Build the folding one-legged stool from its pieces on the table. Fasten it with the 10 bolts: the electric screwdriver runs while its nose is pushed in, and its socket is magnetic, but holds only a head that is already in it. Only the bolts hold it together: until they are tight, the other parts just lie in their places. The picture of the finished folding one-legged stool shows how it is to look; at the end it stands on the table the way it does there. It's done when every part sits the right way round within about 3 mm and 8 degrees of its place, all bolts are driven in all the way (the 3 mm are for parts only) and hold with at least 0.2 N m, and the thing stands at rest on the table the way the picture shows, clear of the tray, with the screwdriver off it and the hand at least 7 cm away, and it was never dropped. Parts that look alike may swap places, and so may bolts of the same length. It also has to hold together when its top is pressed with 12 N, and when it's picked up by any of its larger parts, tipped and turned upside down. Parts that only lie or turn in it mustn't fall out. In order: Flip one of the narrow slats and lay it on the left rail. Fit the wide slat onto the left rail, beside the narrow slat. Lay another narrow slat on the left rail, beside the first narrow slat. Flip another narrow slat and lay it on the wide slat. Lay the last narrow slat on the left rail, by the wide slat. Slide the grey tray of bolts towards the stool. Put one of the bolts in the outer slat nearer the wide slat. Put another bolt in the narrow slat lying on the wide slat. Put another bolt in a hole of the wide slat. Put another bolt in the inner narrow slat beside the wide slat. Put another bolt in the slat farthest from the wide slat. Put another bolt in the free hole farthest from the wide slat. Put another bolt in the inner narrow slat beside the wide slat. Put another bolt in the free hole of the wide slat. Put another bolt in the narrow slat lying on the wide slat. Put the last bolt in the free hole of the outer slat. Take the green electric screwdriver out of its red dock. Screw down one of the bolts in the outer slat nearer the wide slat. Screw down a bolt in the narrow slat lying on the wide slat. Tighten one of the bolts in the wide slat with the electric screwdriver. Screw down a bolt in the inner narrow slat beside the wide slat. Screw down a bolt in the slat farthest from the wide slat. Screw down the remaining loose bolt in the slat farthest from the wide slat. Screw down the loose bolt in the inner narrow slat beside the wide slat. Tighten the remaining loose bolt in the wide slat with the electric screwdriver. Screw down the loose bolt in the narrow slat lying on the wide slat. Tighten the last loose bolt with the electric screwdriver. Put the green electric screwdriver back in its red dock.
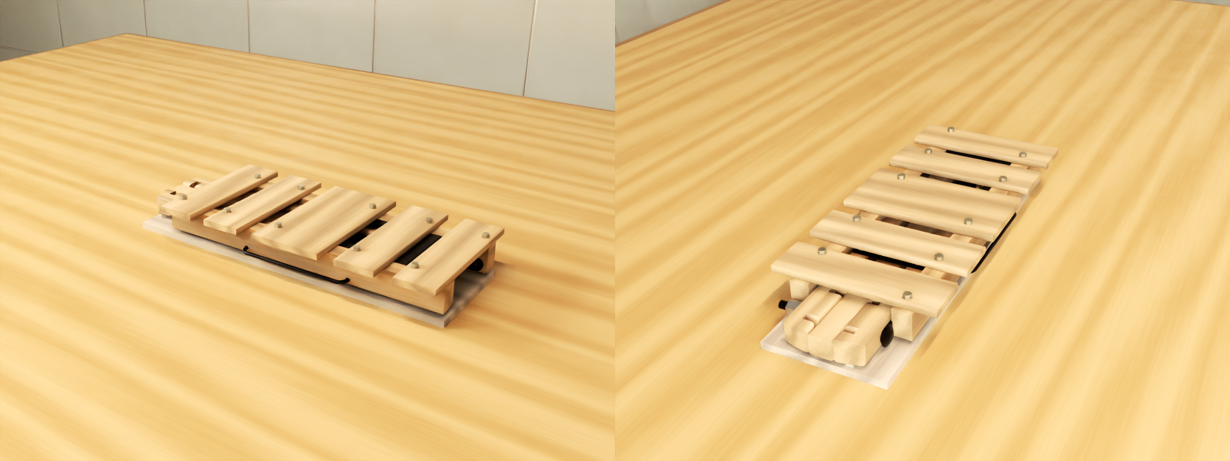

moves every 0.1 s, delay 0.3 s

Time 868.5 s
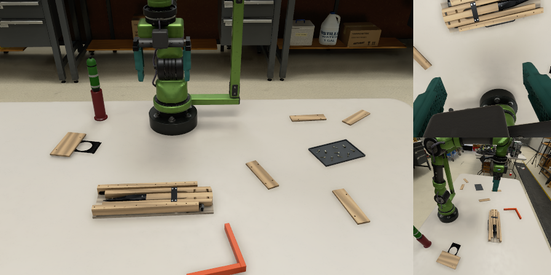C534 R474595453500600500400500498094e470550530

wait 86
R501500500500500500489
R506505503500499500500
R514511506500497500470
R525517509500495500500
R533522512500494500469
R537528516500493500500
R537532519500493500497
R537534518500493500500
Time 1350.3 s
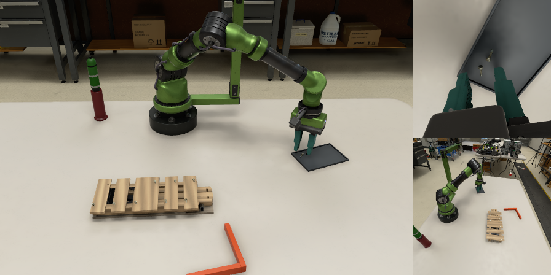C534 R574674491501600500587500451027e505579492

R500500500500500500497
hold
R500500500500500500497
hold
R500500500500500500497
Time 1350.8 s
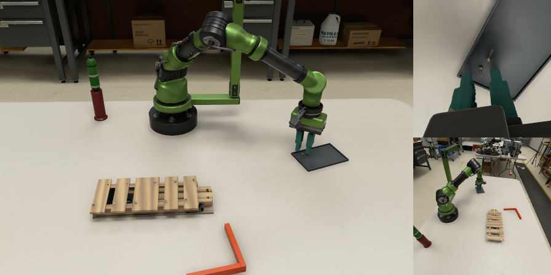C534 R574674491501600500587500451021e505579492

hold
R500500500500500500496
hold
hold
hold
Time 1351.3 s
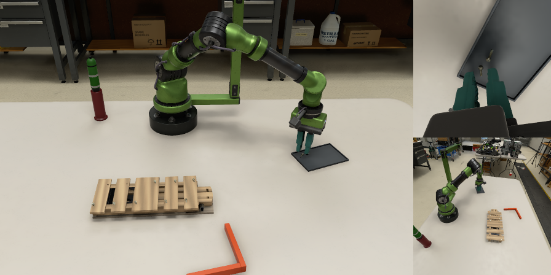C534 R574674491501600500587500451011e505579492

R499503499500500502500
R498508497502499504500
R498511495503499505500
R498510496503500506500
R499508498503500506500
R500506499504500506500
R500505500503500505500
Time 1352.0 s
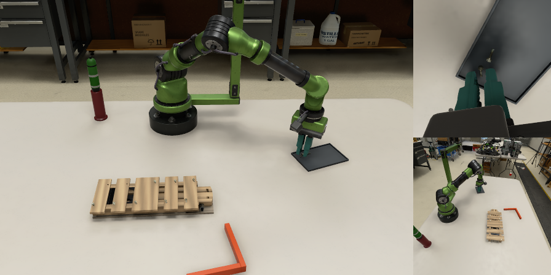C534 R573676490496600502588505452011e507582491

hold
hold
hold
R500503500500500500497
R500503500500500500506
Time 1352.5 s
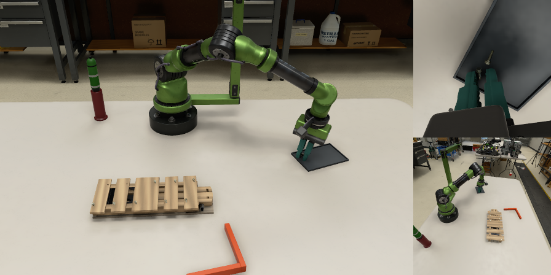C534 R573679490487599507586515452011e511587491

hold
hold
R500502500500499500497
hold
hold
R499502500500500499506
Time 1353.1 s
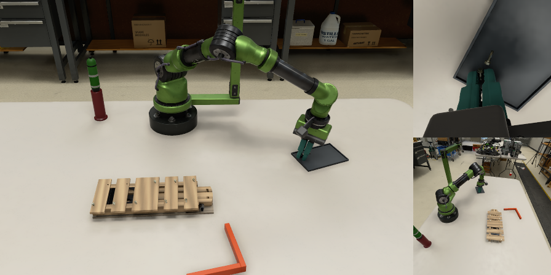C534 R573679490486599507586516452008e511587491

hold
R500502500500500499506
hold
hold
hold
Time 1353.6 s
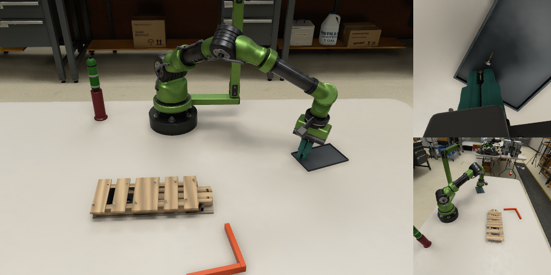C534 R573679490486599507587515453006e511587491

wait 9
R500500497
R501496494
R504494488
R507495484
R506499485
R503502489
R502504494500500500500
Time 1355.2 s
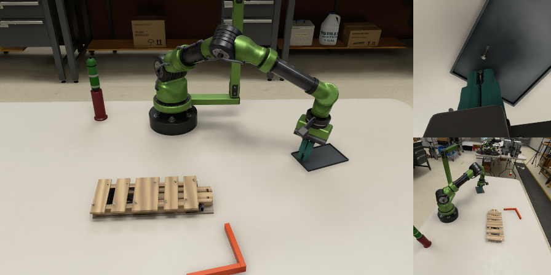C534 R573677487487599507587515453006e511587491

R502506498500500500514
R501505500500500500506
hold
hold
R501501500500500500497
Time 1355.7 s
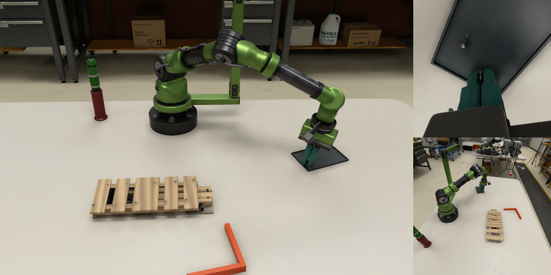C534 R575679482487599508587515453006e513590490

hold
hold
R501501502499502498500
R503500505498505496496
R505500508497506494500e492494498
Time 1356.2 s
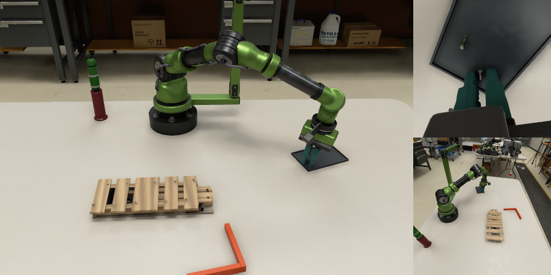C534 R575679482486599508587516452013e513591490

R506500510496507493500
R505501507496507494500
R504503506496506494500
R502504504497503496500
R500502502499501498500
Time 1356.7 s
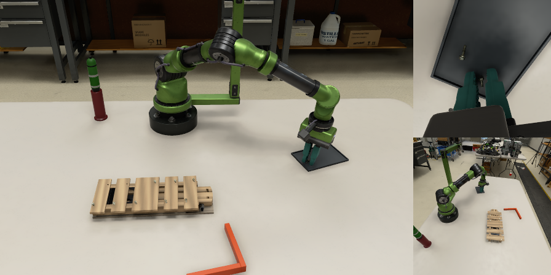C534 R577679485494600504583507445012e511588489

hold
R500502501500500500497
hold
hold
R500502501501500500506
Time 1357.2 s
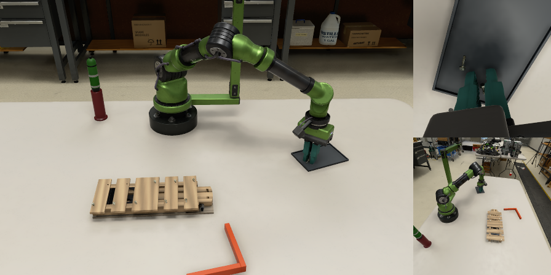C534 R578680486500600500580499440012e509586490

R501502500500500500506
R501502500500500500500
hold
R500502500500500500506
hold
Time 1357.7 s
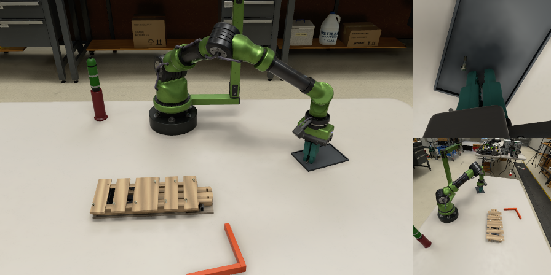C534 R578680487500600500580500440008e509586490

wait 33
R500498500
R500489500
R497478499501503500500
R490471497501510499500
R483472495502518498500
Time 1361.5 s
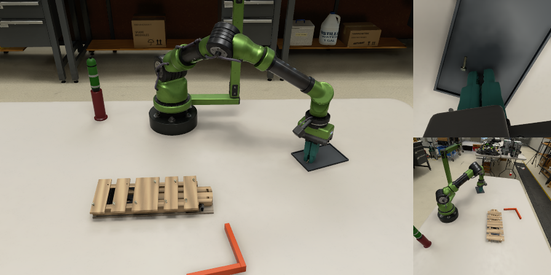C534 R578679487500600500580500440007e509586490

R477480494503526497500
R473488492503530497500
R472490491503532497500
R471490490502533496500
R471490490501533496500
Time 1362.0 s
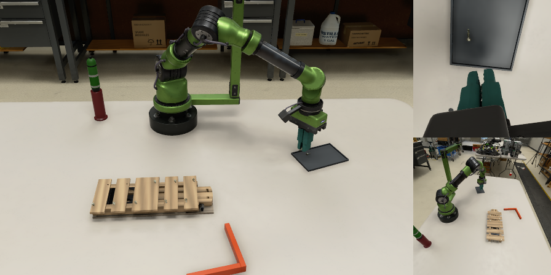C534 R570667485504600502558499419007e500576492

R471491490501532496500e472481513
R471492490501532495500
R470493490500532495500
R469492489499532496500
R469492488499532496500
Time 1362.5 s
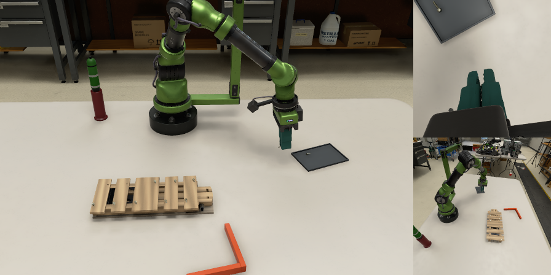C534 R555661479513599500502500400007e485565498

R469493489499533496500
R470494489498533497500
R471493489497532497500
R470494489497532497500
R468495489496532497500
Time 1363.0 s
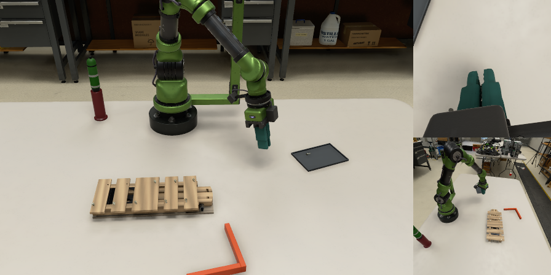C534 R538658474518598488445500416007e475556511

R468496490496532498500
R468496490496533499500
R468495489495533499500
R467494489495532499500
R466494490495532500500
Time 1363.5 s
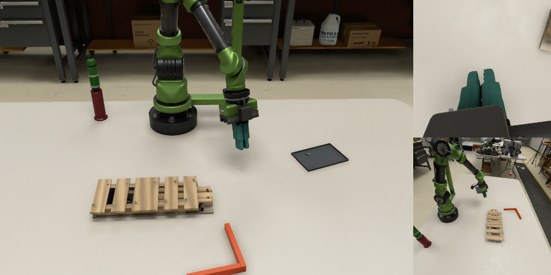C534 R522655468512595472408500461007e474551526

R465495491495533501500
R465497492496533501500
R466499492496533501500
R467500492495533502500
R467500492495533503500
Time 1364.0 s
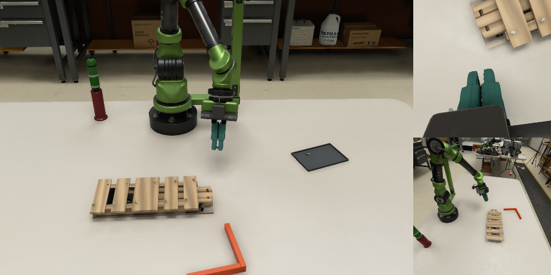C534 R504652463492592463402500520007e474549533

R467500493496533503500
R467501494497533503500
R468501495497532504500
R468501495497532505500
R468501495498532505500
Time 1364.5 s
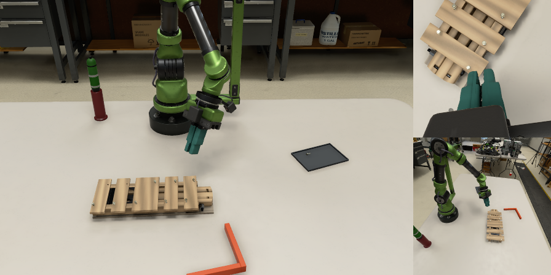C534 R486652459467589468431500573007e474550528

R468501495499532504500
R469501495499532505500e495510473
R469503495499533505500
R470504495500533505500
R470503495501532505500
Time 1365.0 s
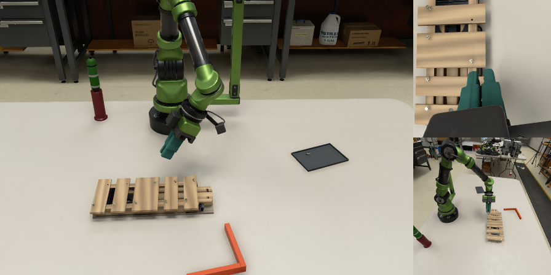C534 R469653456447585492484500599007e474553516

R470503495501532505500
R470503495501532504500
R471504495502531504500
R472505496503530504500
R477509497504526504500
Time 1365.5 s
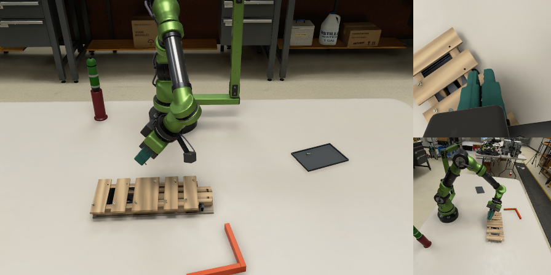C534 R453654454445579526543500590007e471561501

R486517499505516505500
R494522501505507505500
R499520501
R500513500501500501500
R500507499
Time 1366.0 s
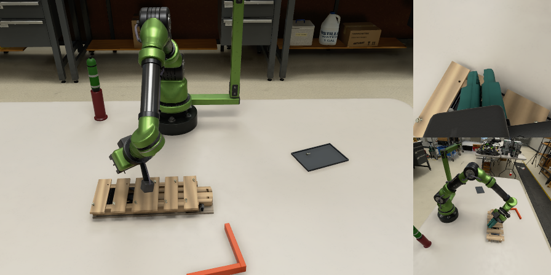C534 R442660452456572554577500563007e467573487

R500503499
hold
hold
R500500500
hold
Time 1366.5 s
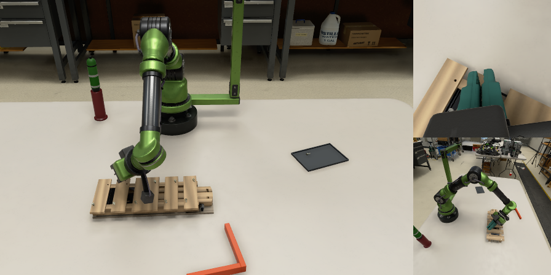C534 R442665452456571555578500563007e467578483

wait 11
R501502499500500500504
R502504498
R502505498
R501504499
R501503500
R501502500
R501501499502500501500
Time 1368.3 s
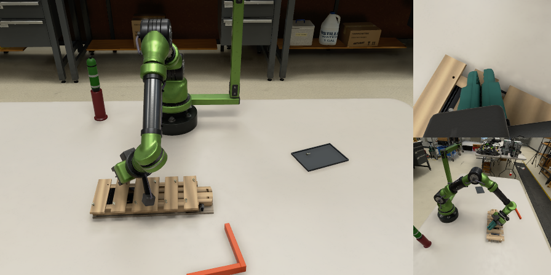C534 R442667452456571555578500563007e468579482

R500500499504500504500
R500500500507500506500
R501500499508500507500
R501500499509500508500
R502500499510500508500
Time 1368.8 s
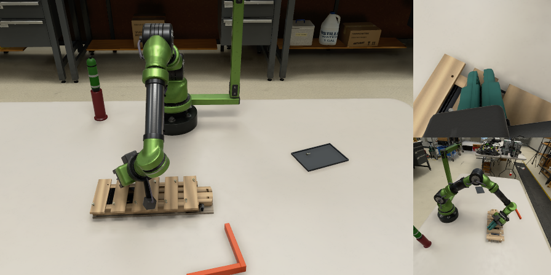C534 R442667452453567558578500563006e469581480

R502500499511500508500e511523488
R502501498510500508500
R502502498507500506500
hold
hold
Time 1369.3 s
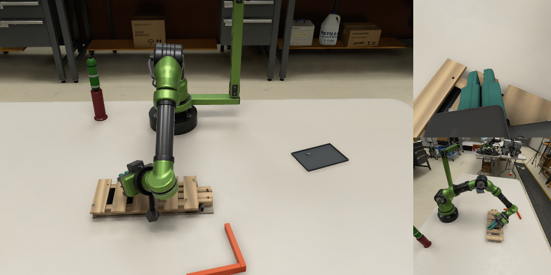C534 R443667451445548569578500563006e475591474

hold
hold
hold
hold
hold
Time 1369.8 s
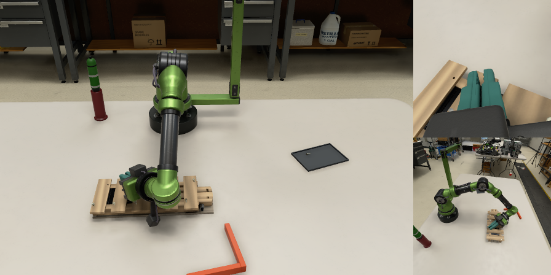C534 R443667451443542571578501563006e478596472

R501502500500500499514
R501502500500500499505
hold
hold
R500500500499500500494
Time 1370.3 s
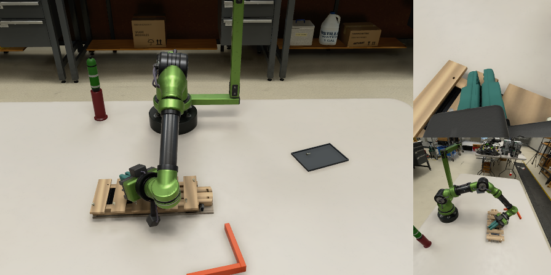C534 R443667451443542571578500563006e478596472

R500499500500500500494
hold
hold
hold
hold
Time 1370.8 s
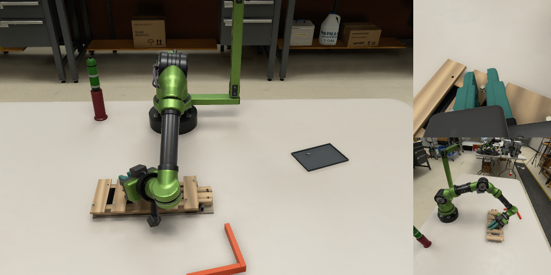C534 R444667451443542571578500563014e478596472

hold
hold
hold
hold
hold
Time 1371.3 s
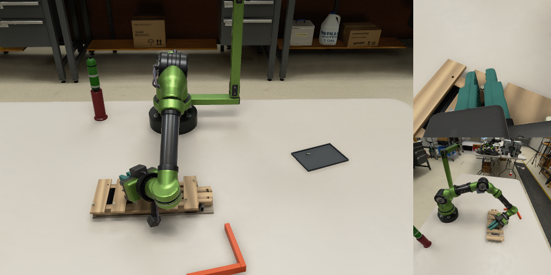C534 R444667451443542571578500563011e478596472

hold
hold
hold
hold
hold
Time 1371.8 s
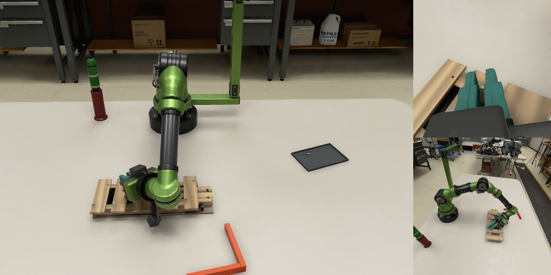C534 R444667451443542571578500563011e478596472

hold
hold
hold
hold
hold
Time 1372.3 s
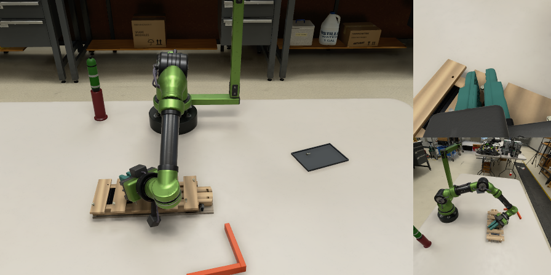C534 R444667451443542571578500563011e478596472

hold
hold
hold
hold
hold
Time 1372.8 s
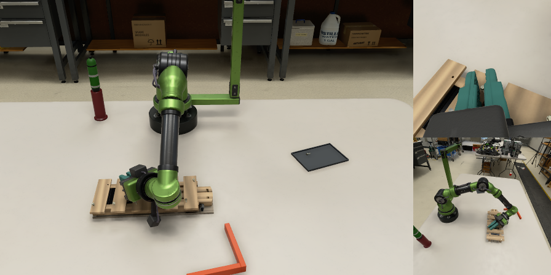C534 R444667451443542571578500563011e478596472

hold
hold
hold
hold
hold
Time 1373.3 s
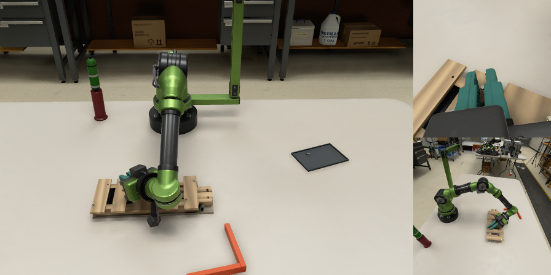C534 R444667451443542571578500563011e478596472

hold
hold
hold
hold
hold
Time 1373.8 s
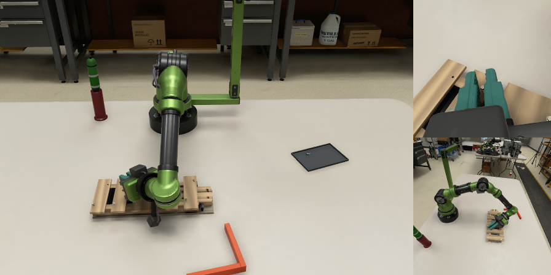C534 R444667451443542571578500563011e478596472

hold
hold
R500497500499500499500
R501487500498500498500
R503478499494500495500
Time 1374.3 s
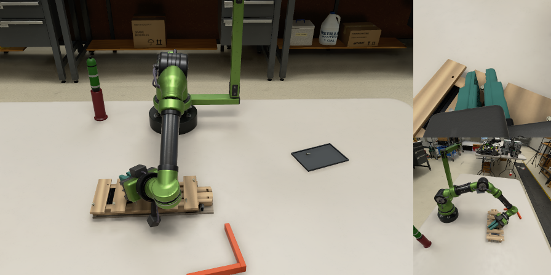C534 R444667451443542571578500563011e478596472

R508472495487499490500
R517473496483496486500
R532480503485491487500
R544488511489487489500
R551492516492485491500e508469532
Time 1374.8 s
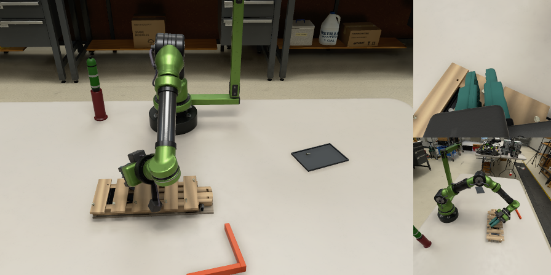C534 R446658449448557563577500564011e476586477

R552493518493484492500
R552495517494484492500
R551498516495484491500
R551500516495485491500
R552501517496485491500
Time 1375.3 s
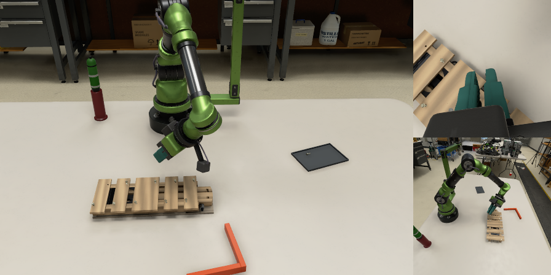C534 R470652456447576537558501581011e478567494

R552502518496484490500
R551502518497484490500
R551503518498485490500e505496510
R551504518498484490500
R551505518498484490500
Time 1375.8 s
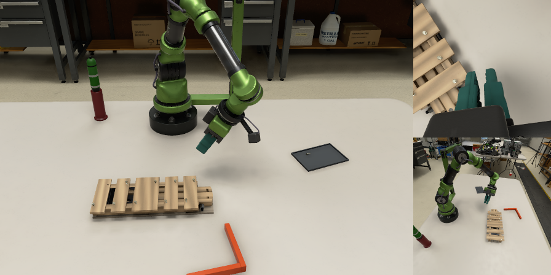C534 R498652465453587515532500595011e483560506

R552506518499484489500
R552508517500485489500
R553510518500485489500
R552513519501485490500
R552515519501484490500e516512489
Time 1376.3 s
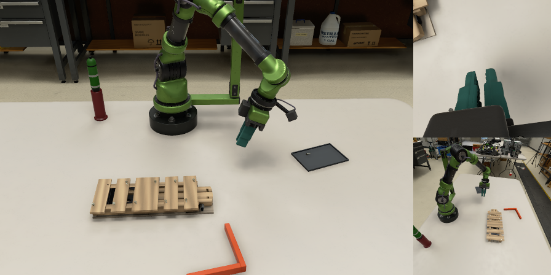C534 R526655475468595501503500600011e488559509

R552515517502484490500
R552514517503485490500
R552513518503485490500
R549513519503486490500
R541516515503488492500
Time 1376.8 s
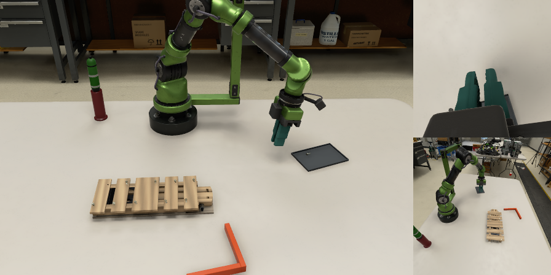C534 R553662484486599496475500597011e497564505

R530518510502490494500
R516518504
R505515501
R500509499
R499504500
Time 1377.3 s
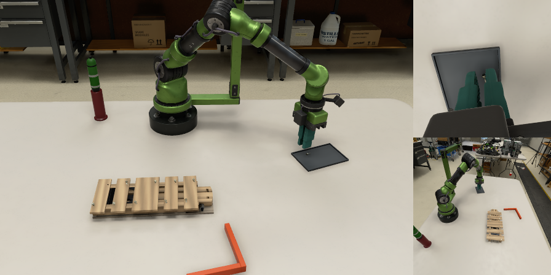C534 R575670492500600500454500589011e508573501

R499501500
hold
hold
hold
hold
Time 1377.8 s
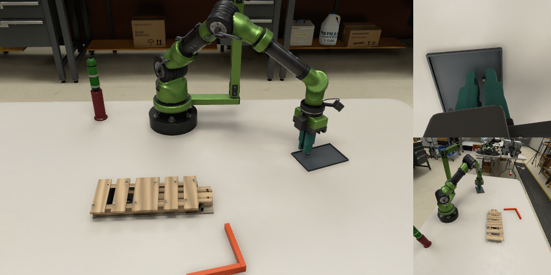C534 R575673492500600500454500589011e509575501

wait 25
R502505501500499500500
R505511502
R504513502500499500500
R502511501500499500500
R500508500e501505495
R499506500
R499505500
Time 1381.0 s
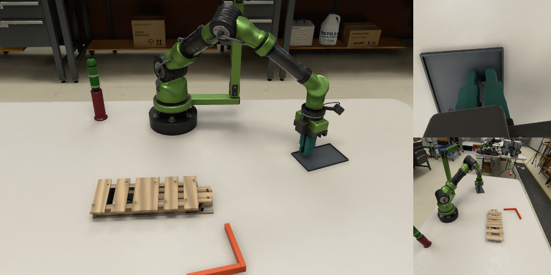C534 R576677493500600500453500588011e511577500

hold
R500501500500500500497
hold
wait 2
R500501499500500500497
hold
